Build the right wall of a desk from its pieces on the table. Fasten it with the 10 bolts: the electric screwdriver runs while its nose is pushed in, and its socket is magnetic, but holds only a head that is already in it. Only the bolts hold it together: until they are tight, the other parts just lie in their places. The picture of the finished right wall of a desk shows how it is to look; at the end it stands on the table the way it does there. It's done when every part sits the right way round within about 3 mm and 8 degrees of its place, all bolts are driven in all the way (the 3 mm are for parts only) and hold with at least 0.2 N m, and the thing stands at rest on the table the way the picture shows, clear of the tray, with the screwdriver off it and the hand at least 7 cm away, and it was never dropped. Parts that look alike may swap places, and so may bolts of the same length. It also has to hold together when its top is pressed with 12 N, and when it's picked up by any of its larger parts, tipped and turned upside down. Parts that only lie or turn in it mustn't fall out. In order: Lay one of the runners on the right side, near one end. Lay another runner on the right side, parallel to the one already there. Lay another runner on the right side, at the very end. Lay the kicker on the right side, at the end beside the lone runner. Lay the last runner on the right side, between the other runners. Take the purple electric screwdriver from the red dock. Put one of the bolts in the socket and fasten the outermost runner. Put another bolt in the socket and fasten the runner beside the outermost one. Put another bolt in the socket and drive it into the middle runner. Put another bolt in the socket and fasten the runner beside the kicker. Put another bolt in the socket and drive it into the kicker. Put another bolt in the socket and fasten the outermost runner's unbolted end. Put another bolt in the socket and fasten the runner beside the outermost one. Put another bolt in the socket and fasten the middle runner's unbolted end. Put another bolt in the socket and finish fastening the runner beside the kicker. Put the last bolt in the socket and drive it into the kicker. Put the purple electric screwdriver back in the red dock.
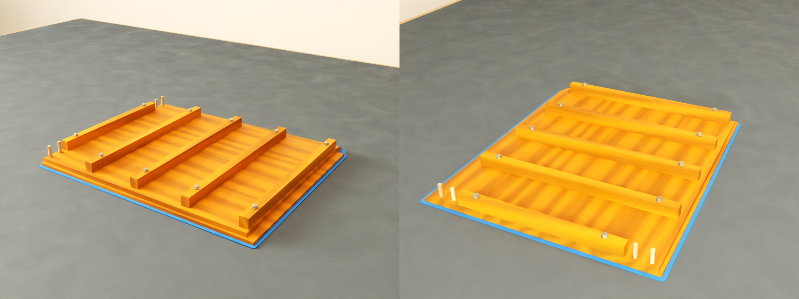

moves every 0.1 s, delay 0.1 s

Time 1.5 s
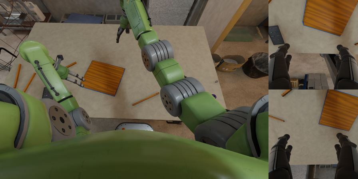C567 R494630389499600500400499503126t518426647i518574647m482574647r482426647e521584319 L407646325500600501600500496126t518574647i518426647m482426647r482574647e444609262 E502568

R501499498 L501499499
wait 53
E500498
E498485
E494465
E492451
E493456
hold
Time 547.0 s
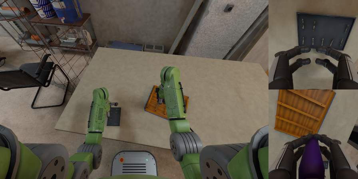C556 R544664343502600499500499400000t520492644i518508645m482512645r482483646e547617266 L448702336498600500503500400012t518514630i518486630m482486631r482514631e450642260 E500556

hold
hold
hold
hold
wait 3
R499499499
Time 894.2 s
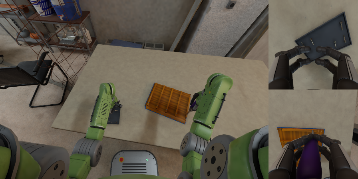C556 R596663329499600498466498406000t520495642i518506644m482511645r482481646e558622264 L459693340498600501447500415011t518513630i518486630m482487630r482513630e452632263 E500556

hold
hold
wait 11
R499501498
R499499498
R500499499
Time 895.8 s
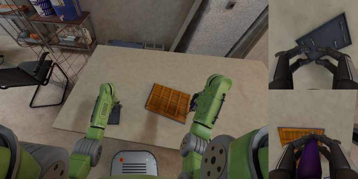C556 R595663329499600498466498406000t520495642i518506644m482511645r482481646e558622264 L459694340498600501447500415011t518513630i518486630m482487630r482513630e452631263 E500556

Rt499508496i500480489m500477488r500529487
R500500499t499500499i500491494m500487493r500519491
Rt499486503i500509501m500505500r500502498
Rt499477504i500521503m500517502r500491500
Rt499475505i500524504m500519502r500490501
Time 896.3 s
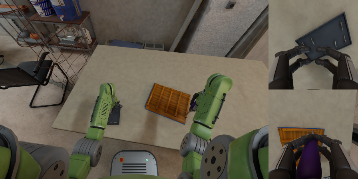C556 R595663329499600498466498406001t520492642i518509643m482513644r482480646e558621264 L459694340498600501447500415011t518513630i518486630m482487630r482513630e451631263 E500556

Rt499476504r500491500
Rt498480503i500507501m500506501r500496500
Rt498487501m500501500
Rt499501500r500501500
R500499499501500500500t500507500
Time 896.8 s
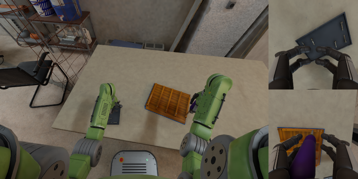C556 R595663328499600498466498406052t518462647i518529647m482529647r482468647e558621264 L459694339498600501447500415011t518513630i518486630m482487630r482513630e451631263 E500556

R500499499502500500500t500503500i500496500m500497500r500503500
Rt500505500i500494500m500495500r500505500
Rt500506500i500494500r500505500
R499499500i500494500m500495500r500505500
Rt500506500i500494500m500495500r500505500
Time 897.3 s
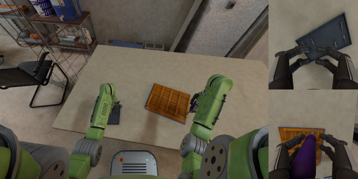C556 R595663329499600499466499406036t518472647i518524647m482525646r482474647e558622263 L459694340498600501447500415011t518513630i518486630m482487630r482513630e451631263 E500556

Rt500506500i500494500m500495500r500505500
Rt500506500i500494500m500495500r500505500
Rt500506500i500494500m500495500r500500499
Rt500500499i500494499m500495500
Ri500494499m500495500
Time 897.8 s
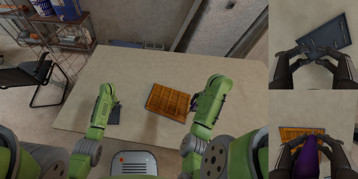C556 R595663329499600500466499406021t518479647i518515647m482518647r482477647e558622263 L459694339498600501447500415011t518513630i518486630m482487630r482513630e451631263 E500556

Ri500494499m500495500
Ri500495500m500495500r500499501
Ri500501500m500495500
Ri500501500m500495500
Rm500495500
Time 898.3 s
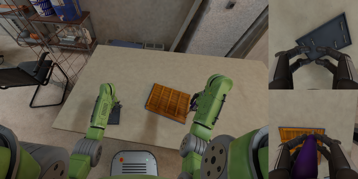C556 R595663329499600499466499406019t518476646i518511647m482511647r482475647e558622263 L459694340498600501447500415011t518513630i518486630m482487630r482513630e451631263 E500556

R500499499t500505499i500492497m500494497r500508498
R500496499t500513496i500481492m500484492r500519494
R500491499t500520492i500473485m500475485r500529488
R500485499t500520492i500474485m500474485r500528488
R499479499
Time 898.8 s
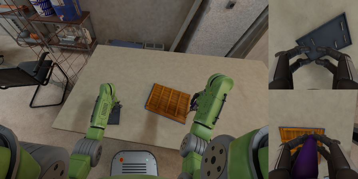C556 R595661329499600499466499406011t519480646i518507645m482507645r482479646e558621263 L459694339498600501447500415011t518513630i518486630m482487630r482513630e451631262 E500556

R498485499
R499492499
hold
hold
hold
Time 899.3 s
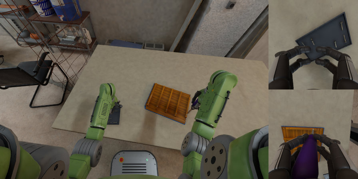C556 R595657329499600499466499406011t519481646i518507645m482507645r482480646e558618264 L459694339498600501447500415011t518513630i518486630m482487630r482513630e451631263 E500556

hold
Rt499517493
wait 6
Rm501476486r501526488
Rm501476486r501526488
Ri501474485m501476486r501526488
Ri501474485m501476486
Ri501474485m501476486r501526489
Ri501475485m501476486r501526488
Ri501475485m501476486r501526488
Ri501475485m501476486r501526488
Ri501475485m501476486r501526488
Ri501475485m501476486r501526488
Ri501475485m501476486r501526488
Ri501475485m501476486r501526488
Ri501475485m501476486r501526488
Ri501474485m501476486r501526488
Ri501474485m501476486r501526488
Ri501475485m501476486r501526488
Ri501475485m501476486r501526488
Ri501475485m501476486r501526488
Ri501474485m501476486r501526488
Ri501474485m501476486r501526488
R499499499i501474485m501476486r502526488 L499500499
Ri501475485m502477486r502526488e499496499 Le500496500
Ri502475485m502477486r502526488 Le500491501
Rt498517492i502474485m502477486r502526488e499492498 L500500499e500488501
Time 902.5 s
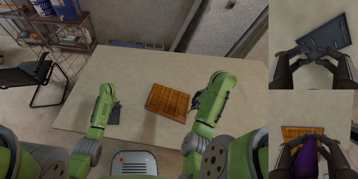C556 R595658329499600499466499406011t519481646i518507645m482507645r482480646e558618263 L459694339498600501447500415011t518513630i518486630m482487630r482513630e451631263 E500556

Ri502474485m502477486r502526488 Le500488501
Ri502475485m502476486r502526488e499493498 Le500488501
Ri502475485m502476486r502526488 L499499499
R500497499500500499500i502475485m502476486r502526488e499495499 L499498499e500492500
R499497499i502475485m502477486r502526488
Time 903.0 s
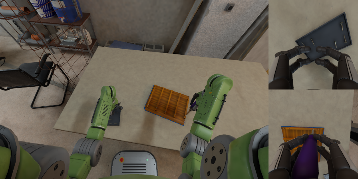C556 R595663329499600499466499406011t519480645i518507645m482507645r482480646e558620263 L459700339498600501447500415011t518513630i518486630m482487630r482513630e451631263 E500556

Ri502475485m502477486r502526488
Ri502475485m502477486r502526488
Ri502475485m502476486r502526488
Ri502475485m502477486r502526488
Ri502475485m502477486r502526488
Ri502475485m502477486r502526488
Ri502475485m502477487r502526489
Ri502475485m502477487r502526489
Ri502475485m502477487r502526489
Ri502475485m502477487r502526489
Ri502475485m502477487r502526489
Ri502475485m502477487r502526489
Ri502475485m502477487r502526489
Ri502475485m502477487r502526489
Ri502475485m502477487r502526489
Ri502475485m502477487r502526489
Ri502475485m502477487r502526489
Ri502475485m502477487r502526489
Ri502475485m502477487r502526489
Ri502475485m502477487r502526489
Ri502475485m502477487r502526489
Ri502475485m502477487r502526489
Ri502475485m502477487r502526489
Ri502475485m502477487r502526489
Ri502475485m502477487r502526489
Ri502475485m502477487r502526489
Ri502475485m502477487r502526489
Ri502475485m502477487r502526489
Ri502475485m502477487r502526489
Ri502475485m502477487r502526489
Ri502475485m502477487r502526489
Ri502475485m502477487r502526489
Ri502475485m502477487r502526489
Ri502475485m502477487r502526489
Ri502475485m502477487r502526489
Ri502474485m502477487r502526489
Ri502474485m502477487r502526489
Ri502475485m502477487r502526489
Ri502475485m502477487r502526489
Ri502475485m502477487r502526489
Ri502474485m502477487r502526489 L500500499
Ri502474485m502477487r502526489 L500502499500499499500
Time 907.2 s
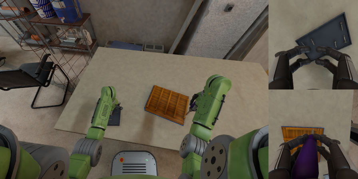C556 R595664329499600499466499406011t519480645i518507645m482507645r482480646e557621263 L459701339498600501447500415011t518513630i518486630m482487630r482513630e451631263 E500556

Ri502475485m502477487r502526489 L500503498
Ri502475485m502477487r502526489 L500503498
Ri502474485m502477487r502526489 L500504498
Ri502474485m502477487r502526489 L500507498
Ri502474485m502477487r502526489 L500509498501499500500
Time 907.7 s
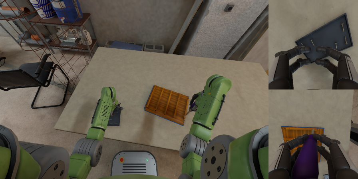C556 R595664329499600499466499406011t519480645i518507645m482507645r482480646e557621263 L460703339499600501448500415011t518513630i518486630m482487630r482513630e451631263 E500556

Ri502475485m502477487r502526489 L500509499
Ri502475485m502477487r502526489 L500508499
Ri502474485m502477487r502526488 L500506499
Ri502474485m502477487r502526488 L499504500
Ri502474485m502477487r502526489 L499503499
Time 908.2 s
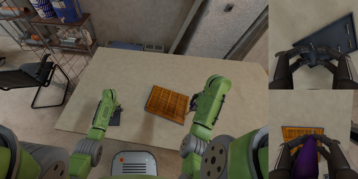C556 R595664329499600499466499406011t519480645i518507645m482507645r482480646e557621262 L460707339499600501449500414011t518513630i518486630m482487630r482513630e451632263 E500556

Ri502474485m502477487r502526489 L499503499
Ri502474484m502477487r502526488
Ri502474484m502477487r502526488 Lt500495501i500504501m500504501r500495501
Ri502474484m502477487r502526488
Ri502474484m502477487r502526488 Li500504501m500505501r500495500
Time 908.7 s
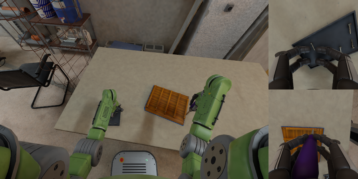C556 R595664329499600499466499406011t519480645i518507645m482507645r482480646e557621263 L460708339499600502449501414009t518512630i518487630m482487630r482513631e451633263 E500556

Ri502474484m502477487r502526488 Lt500497501i500505501m500505500r500494500
Ri502474484m502477487r502526488 Lt500497501m500505500
Ri502474484m502477487r502526488 Li500505501r500496500
Ri502474484m502477487r502526488 Lt500501499i500501499m500502498r500498498
Ri502474484m502477487r502526488 Lt500499498i500504497m500505496r500495496e500514499
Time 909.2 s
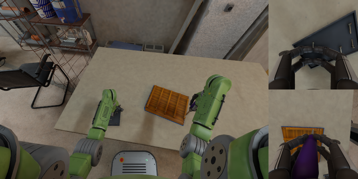C556 R595664329499600499466499406011t519480645i518507645m482507645r482480646e557621263 L460708340499600502449501414000t518506631i518493631m482493632r482506632e451633263 E500556

Ri502474484m502477487r502526488e500500500 L499503497499500500500i500504497m500506496r500494496
Ri502474484m502477487r503526488
Ri502474484m502477487r503526488
Ri502474484m502477487r503526488
Ri502474484m502477487r503526488
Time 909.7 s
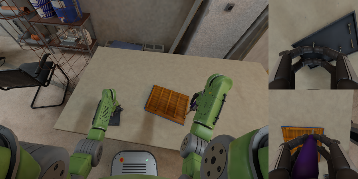C556 R595663329499600499466499406011t519480645i518507645m482507645r482480646e557619263 L460707339499600501449501414000t518507629i518493629m482494630r482506630e451634263 E500556

Ri502474484m503477487r503526488
Ri502474484m503477487r503526488
Ri502474484m503477487r503526488
Ri502474484m503477487r503526488
Ri502474484m503477487r503526488
Ri502474484m503477487r503526488
Ri502474484m503477487r503526488
Ri502474484m503477487r503526488
Ri502474484m503477487r503526488
Ri503474484m503477487r503526488
Ri503474484m503477487r503526488
Ri503474484m503477487r503526488
Ri503474484m503477487r503526488
Ri503474484m503477487r503526488
Ri503474484m503477487r503526488
Ri503474484m503477487r503526488
Ri503474484m503478487r503526488
Ri503474484m503478487r503526488
Ri503474484m503478487r503526488 Lm500506497
Ri503474484m503477487r503526488
Ri503474484m503477487r503526488
Ri503474484m503478487r503526488
Ri503474484m503478487r503526488 Li500503499
Ri503474484m503478487r503526488
Ri503474484m503478487r503526488
Ri503474484m503478487r503526488
Ri503474484m503478487r503526488
Ri503474484m503478487r503526488 L499501498
R499494499i503474484m503478487r503526488 L499496498
R499490498i503474484m503478487r503526488 L499490498500501500500
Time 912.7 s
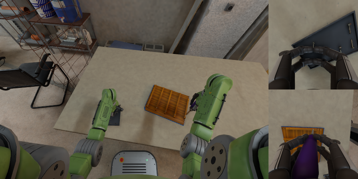C556 R595663329499600499466499406011t519480645i518507645m482507645r482480646e557619263 L460707339499600501449501414000t518507629i518493630m482494630r482506630e451634263 E500556

R499488498i503474484m503478487r503526488 L500483499500504500500
R499488498i503474484m503478487r503526488 L500479499500507500500m500505497
Ri503474484m503478487r503526488 L499477499500512500500t500498499
R500496499i503474484m503478487r503526488 L499479499500518500500
Ri503474484m503478487r503526488 L499487500500530500500
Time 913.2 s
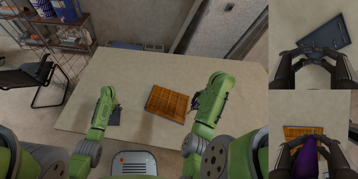C556 R595659328500600499466499406011t519480645i518507645m482507645r482480646e558617263 L460698339499600501440501420000t518507630i518493630m482494630r482506630e451632262 E500556

Ri503474484m503478487r503526488 L500495500499542501500
R499498499i503474484m503478487r503526488 L500499499499548501500i500504498
Ri503474484m503478487r503526488 L500499499500550500500
Ri503474484m503478487r503526488 L499500499500550500500
Ri503474484m503478487r503526488 L499499499500550500500
